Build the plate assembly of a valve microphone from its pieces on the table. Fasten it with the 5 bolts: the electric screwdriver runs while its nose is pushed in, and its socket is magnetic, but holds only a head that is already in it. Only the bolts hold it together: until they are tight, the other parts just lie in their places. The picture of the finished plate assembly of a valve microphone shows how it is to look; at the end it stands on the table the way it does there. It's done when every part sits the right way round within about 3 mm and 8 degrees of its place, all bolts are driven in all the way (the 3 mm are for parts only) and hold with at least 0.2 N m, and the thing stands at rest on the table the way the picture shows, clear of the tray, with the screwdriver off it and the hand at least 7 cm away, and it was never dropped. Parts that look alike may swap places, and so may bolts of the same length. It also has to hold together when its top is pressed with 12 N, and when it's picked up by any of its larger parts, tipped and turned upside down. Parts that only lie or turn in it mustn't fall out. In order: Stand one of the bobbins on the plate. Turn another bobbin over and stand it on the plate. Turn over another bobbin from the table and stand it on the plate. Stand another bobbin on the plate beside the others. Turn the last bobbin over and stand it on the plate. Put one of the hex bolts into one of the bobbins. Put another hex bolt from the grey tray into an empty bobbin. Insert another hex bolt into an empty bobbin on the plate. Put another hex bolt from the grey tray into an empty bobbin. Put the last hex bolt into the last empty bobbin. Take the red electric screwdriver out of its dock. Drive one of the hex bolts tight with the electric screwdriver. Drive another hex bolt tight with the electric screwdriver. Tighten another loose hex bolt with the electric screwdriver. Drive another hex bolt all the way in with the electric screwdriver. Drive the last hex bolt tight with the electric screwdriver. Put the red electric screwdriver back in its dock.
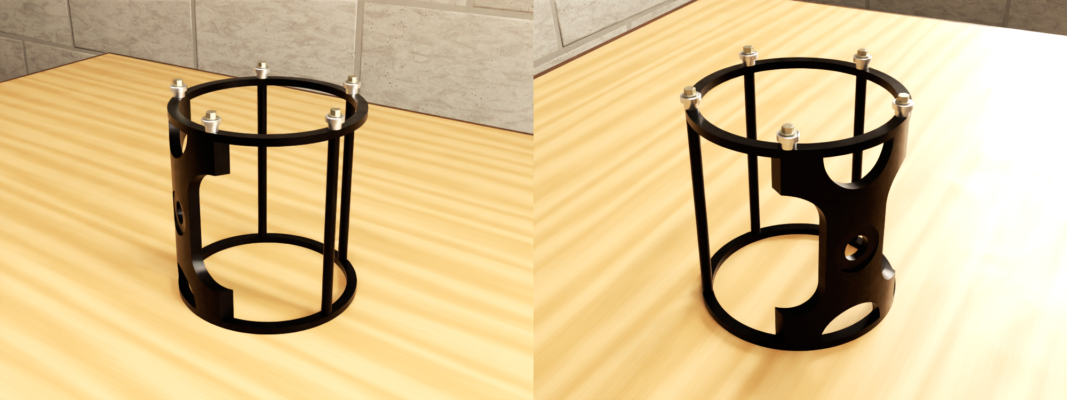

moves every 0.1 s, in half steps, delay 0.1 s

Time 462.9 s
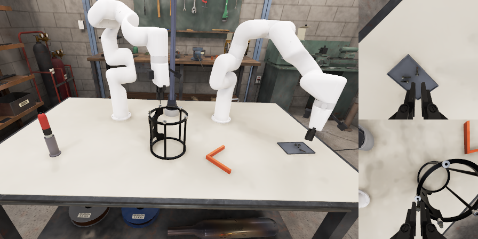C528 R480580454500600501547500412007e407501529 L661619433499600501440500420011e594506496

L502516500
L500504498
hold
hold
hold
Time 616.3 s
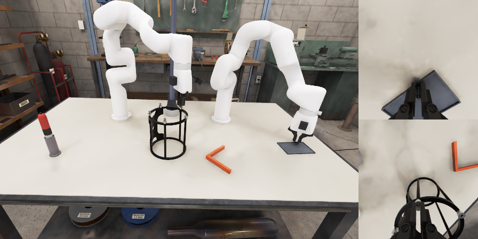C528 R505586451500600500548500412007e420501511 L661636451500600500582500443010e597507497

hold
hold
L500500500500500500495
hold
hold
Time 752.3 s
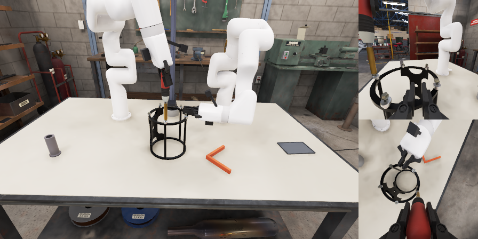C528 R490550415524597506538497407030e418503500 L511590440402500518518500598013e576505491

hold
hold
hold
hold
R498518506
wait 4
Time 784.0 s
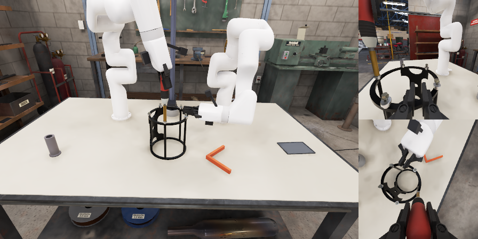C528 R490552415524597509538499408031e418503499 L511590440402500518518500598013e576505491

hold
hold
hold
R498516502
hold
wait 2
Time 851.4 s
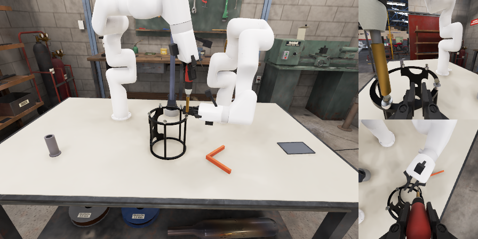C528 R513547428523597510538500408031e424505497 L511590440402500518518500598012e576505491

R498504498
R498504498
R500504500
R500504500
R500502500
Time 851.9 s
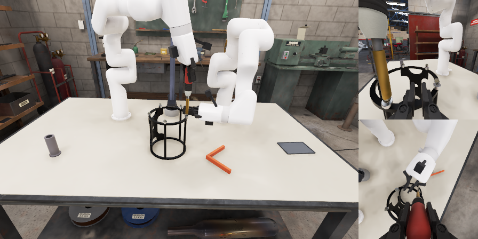C528 R513549428523597510538500407031e424505497 L511590440402500518518500598012e576505491

R500500500
hold
hold
hold
hold
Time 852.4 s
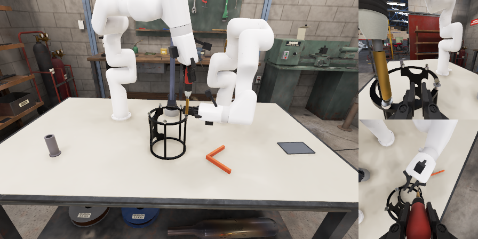C528 R513549428523597510538500407031e424505497 L511590440402500518518500598012e576505491

hold
hold
hold
hold
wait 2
R498500498
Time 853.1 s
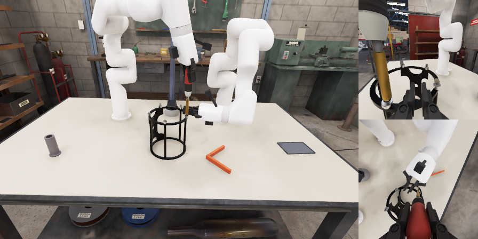C528 R513549428523597510538500407031e424505497 L511590440402500518518500598012e576505491

R496504498
R494508498
R494512496
R492512493
R492512493
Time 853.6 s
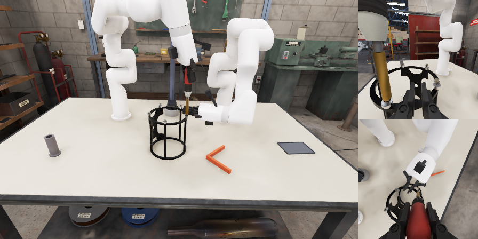C528 R512549428524597510538500408031e423505497 L511590440402500518518500598012e576505491

hold
R492512495
hold
R494514496
R494514496
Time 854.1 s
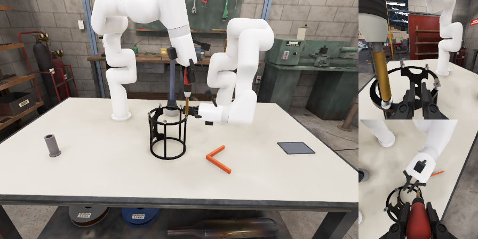C528 R512550428525596510538500408031e423504498 L511590440402500518518500598012e576505491

hold
hold
R494514496
hold
hold
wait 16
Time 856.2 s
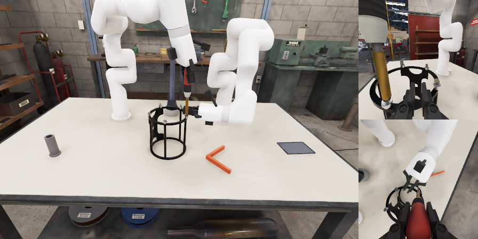C528 R512550428525596510538500408031e423504498 L511590440402500518518500598012e576505491

hold
hold
hold
hold
hold
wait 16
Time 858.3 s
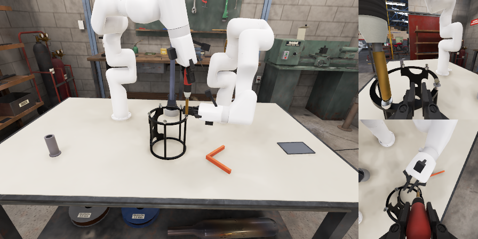C528 R512550428525596510538500408031e423504498 L511590440402500518518500598012e576505491

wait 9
R494516496
hold
R494514496
hold
hold
hold
hold
hold
R494516496
hold
hold
R494514496
hold
hold
hold
hold
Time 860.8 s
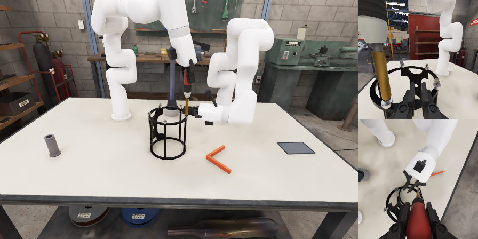C528 R512550428525596510538500408031e423504498 L511590440402500518518500598012e576505491

hold
hold
hold
hold
hold
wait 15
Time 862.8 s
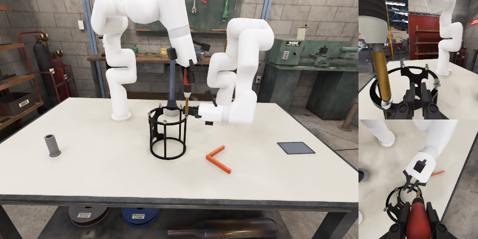C528 R512550428525596510538500408031e423504498 L511590440402500518518500598012e576505491

hold
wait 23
R496512496
R496508494
R496504494
R494502494
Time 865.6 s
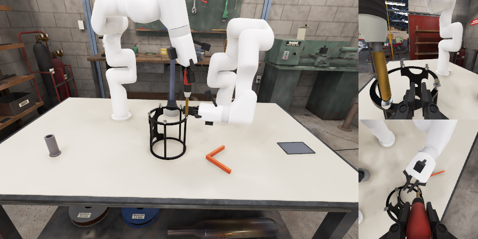C528 R512550427525596511538501408031e423505497 L511590440402500518518500598012e576505491

hold
hold
R500500500
hold
hold
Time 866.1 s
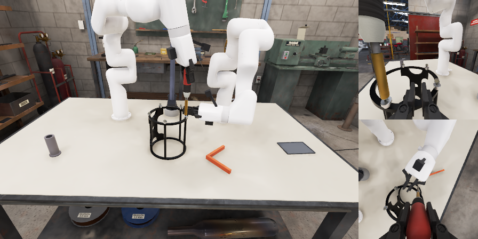C528 R511550427524597510538500407031e423505497 L511590440402500518518500598012e576505491

hold
hold
hold
hold
hold
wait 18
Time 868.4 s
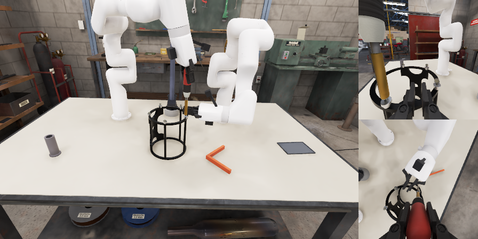C528 R511550427524597510538500407031e424505497 L511590440402500518518500598012e576505491

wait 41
R500502500
R500504500
R498508500
hold
R496510498
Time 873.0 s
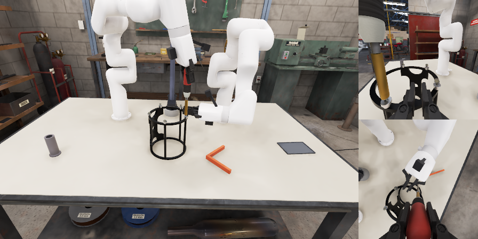C528 R511550427524597510538500408031e423505497 L511590440402500518518500598012e576505491

hold
R498510500
R498510500
R498512500
hold
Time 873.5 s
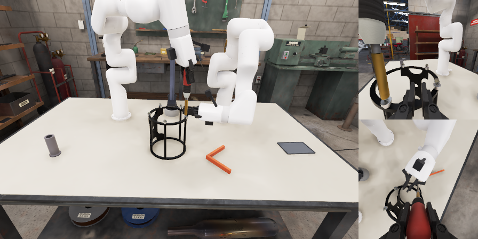C528 R511550427524597510538500407031e423505497 L511590440402500518518500598012e576505491

hold
hold
R498512500
hold
hold
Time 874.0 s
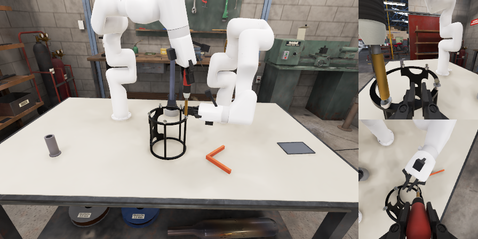C528 R511551427524597510538500407031e423504498 L511590440402500518518500598012e576505491

hold
R498512500
hold
hold
hold
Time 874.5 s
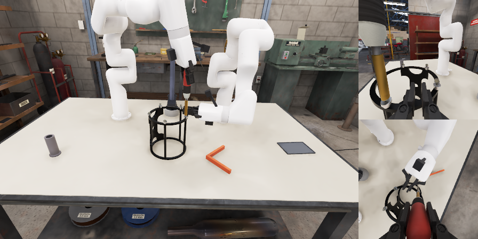C528 R511551427524597510538500407031e423504498 L511590440402500518518500598012e576505491

hold
hold
hold
hold
hold
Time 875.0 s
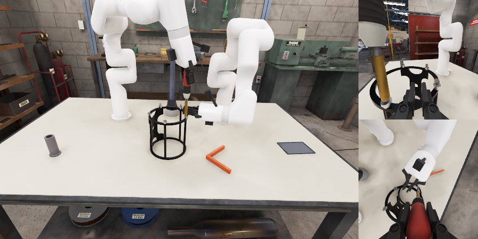C528 R511551427524597510538500407031e423504498 L511590440402500518518500598012e576505491

hold
hold
hold
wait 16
R498512500
R498514500
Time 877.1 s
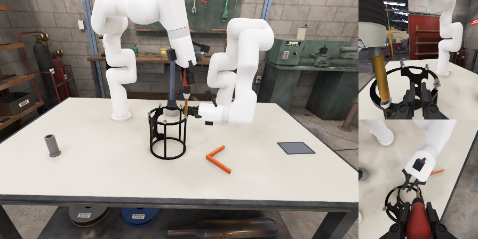C528 R511551427524597509538500407031e423504498 L511590440402500518518500598012e576505491

R498514500
R498514500
hold
R498516502
hold
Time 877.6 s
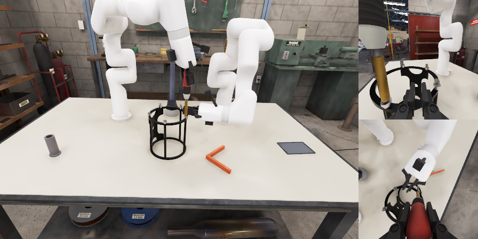C528 R511552427524597509538499407031e423504498 L511590440402500518518500598012e576505491

hold
R498516500
hold
R498516500
R498516500
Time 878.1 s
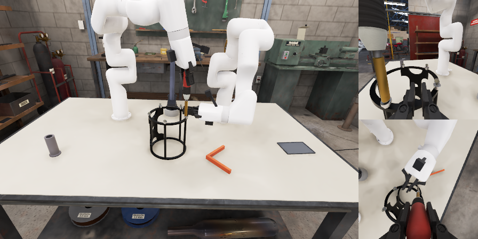C528 R511552427524597509538499407031e423504498 L511590440402500518518500598012e576505491

hold
R498518500
hold
hold
hold
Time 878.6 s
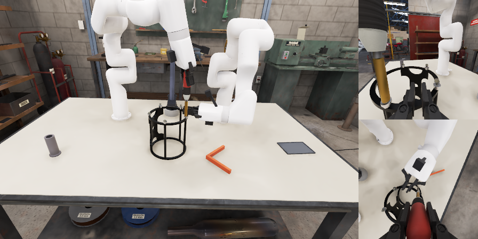C528 R511552427524597509538499408031e423504498 L511590440402500518518500598012e576505491

hold
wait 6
R498518500
hold
hold
hold
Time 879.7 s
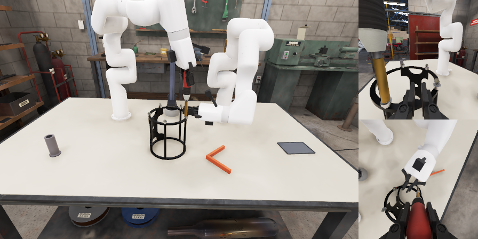C528 R511552427524597509538499407031e423504498 L511590440402500518518500598012e576505491

hold
hold
hold
hold
hold
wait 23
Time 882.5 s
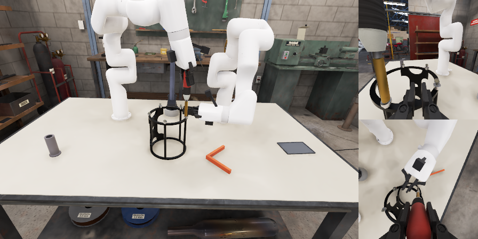C528 R511552427524597509538499407031e423504498 L511590440402500518518500598012e576505491

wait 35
R498516500
R498510500
R500502500
R500494498e508502503
R498490498
R498478500
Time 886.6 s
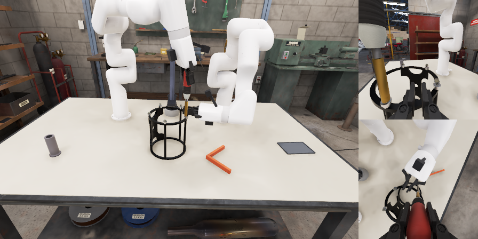C528 R511551427524597510538500407031e424504498 L511590440402499518518500598012e576505491

R500466500
R500452502
R499456510
R494456536
R488464565
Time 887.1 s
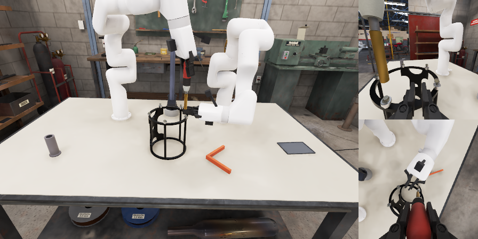C528 R511542428523597510538500407031e425505497 L511590440402499518518500598012e576505491

R487484579
R483502577
R485510567500500500500
R490510555
R494516536
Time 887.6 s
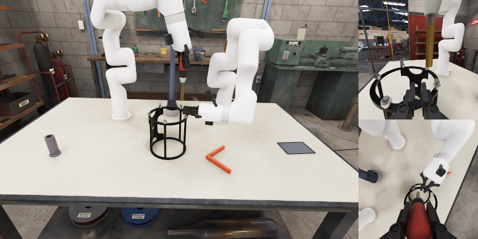C528 R507540448524597509538499408031e417501513 L511590440402499518518500598012e576505491

R495518520
R497510508
hold
hold
hold
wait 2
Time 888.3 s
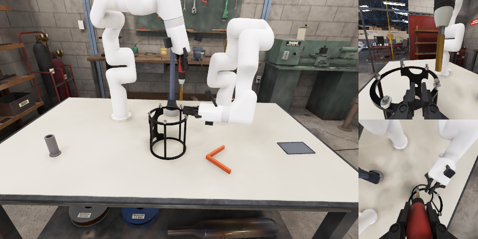C528 R506543452523597509538500408031e415500518 L511590440402500518518500598012e576505491

hold
hold
hold
hold
hold
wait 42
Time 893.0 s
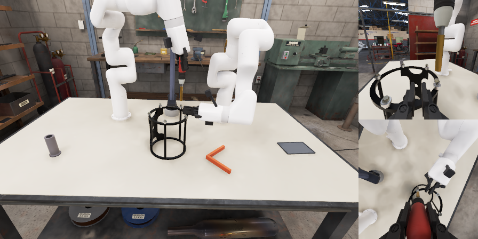C528 R506543452523597509538500407031e415500518 L511590440402500518518500598012e576505491

hold
hold
hold
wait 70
R500502500
R500506500
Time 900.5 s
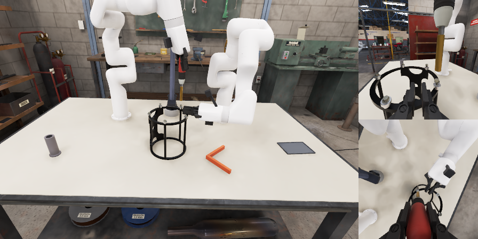C528 R506543452523597509538500407031e415500518 L511590440402500518518500598012e576505491

R500508498
R500506498
R500508498
R500508500
R500506500
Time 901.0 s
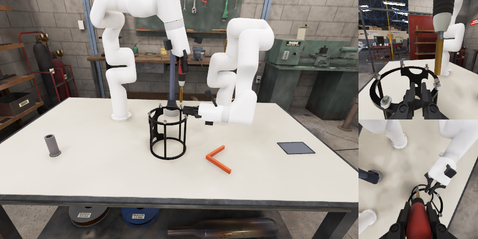C528 R506546451523597509538500408031e414500518 L511590440402500518518500598012e576505491

R500506500
R500506500
R500504500
R500504500
R498504500
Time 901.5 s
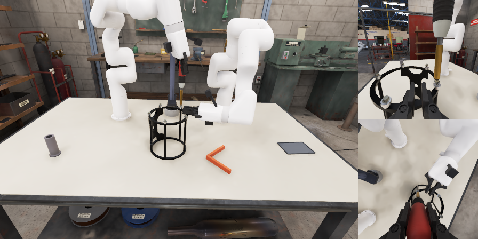C528 R506548451523597509538500407031e414500518 L511590440402500518518500598012e576505491

R498504500
R500502500
R500504500
R500506500
R500498500
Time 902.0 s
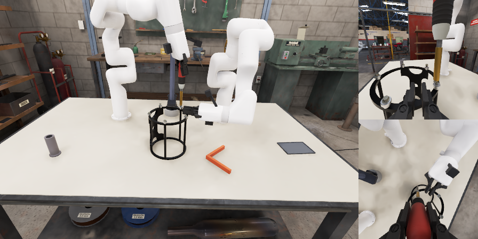C528 R506549451523597509538499407031e414500519 L511590440402500518518500598012e576505491

hold
hold
hold
hold
hold
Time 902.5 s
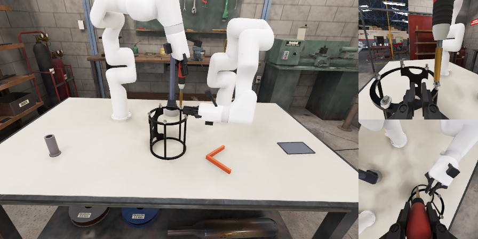C528 R506549451523597509538500408031e414500518 L511590440402500518518500598012e576505491

hold
hold
hold
hold
hold
R500502502
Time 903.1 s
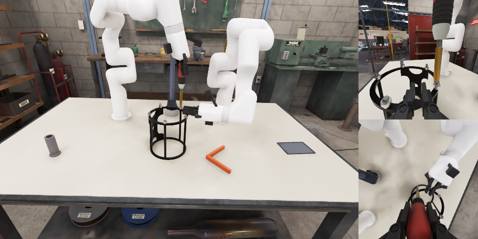C528 R506549451523597509538500407031e414500518 L511590440402500518518500598012e576505491

R500506502
R500510502
R500510502
R500512504
hold
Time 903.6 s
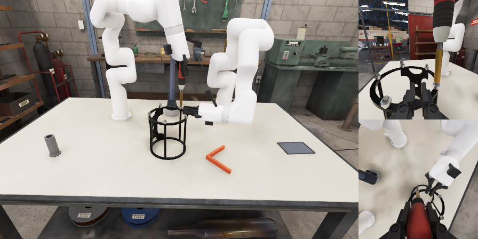C528 R506550452524597509538499407031e414500519 L511590440402500518518500598012e576505491

R500512504
R500512502
R500512502
R500512502
R500514502
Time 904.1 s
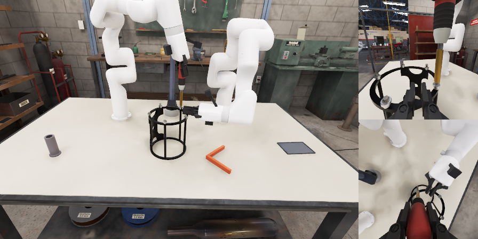C528 R506550452524597508538499407031e414500519 L511590440402500518518500598012e576505491

hold
hold
hold
R500514502
hold
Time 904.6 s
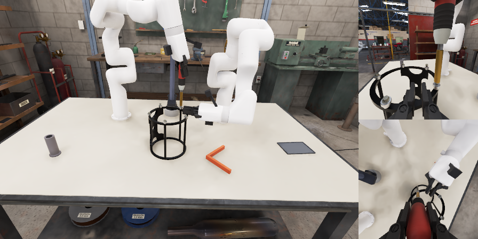C528 R506551452524597508538499407031e414500519 L511590440402500518518500598012e576505491

hold
hold
hold
hold
hold
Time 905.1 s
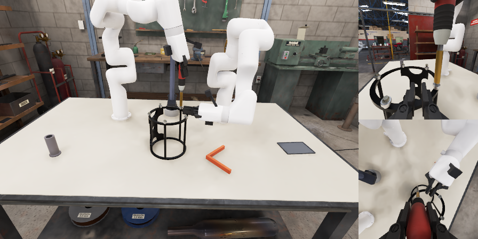C528 R506551452524597508538499407031e414500519 L511590440402500518518500598012e576505491

hold
hold
hold
hold
hold
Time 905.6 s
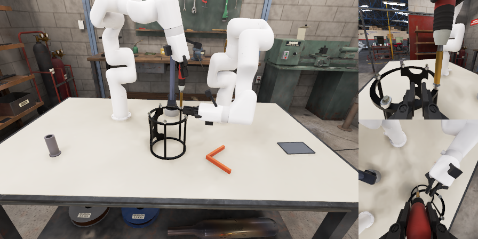C528 R506551452524597508538499407031e414500520 L511590440402500518518500598012e576505491

hold
hold
hold
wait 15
R498512502
R498514502
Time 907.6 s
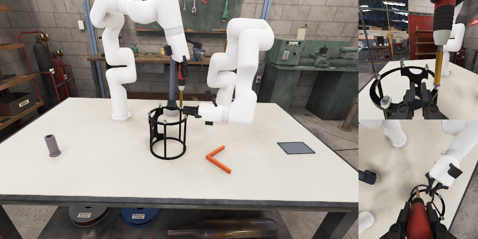C528 R506551452524597508538499407031e414500520 L511590440402500518518500598012e576505491

R498516502
hold
R498516502
hold
R498516502
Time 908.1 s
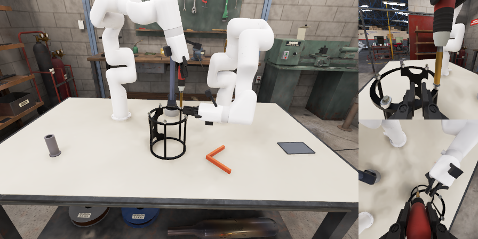C528 R506552452524597508538498408031e413500520 L511590440402500518518500598012e576505491

hold
R498516502
R498516502
hold
R498516502
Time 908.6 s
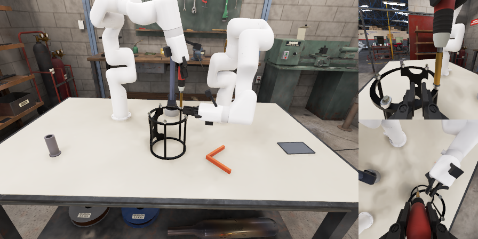C528 R506552452524597508538498408031e413500520 L511590440402500518518500598012e576505491

hold
R498516502
R498518502
hold
hold
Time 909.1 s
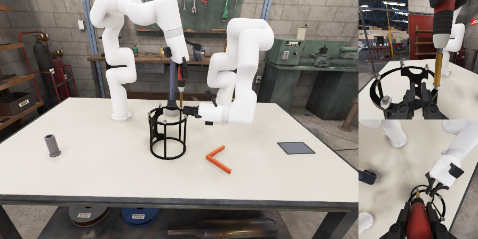C528 R506552452524597508538498408031e413500520 L511590440402500518518500598012e576505491

hold
R498518502
hold
hold
R498518502
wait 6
Re508500507
hold
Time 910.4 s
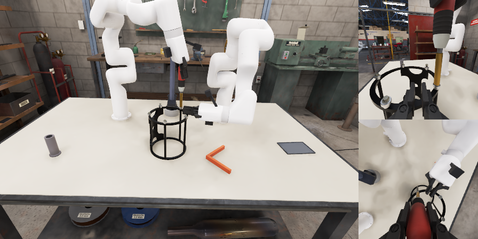C528 R506552452524597508538498408031e413500520 L511590440402500518518500598012e576505491

hold
hold
hold
hold
hold
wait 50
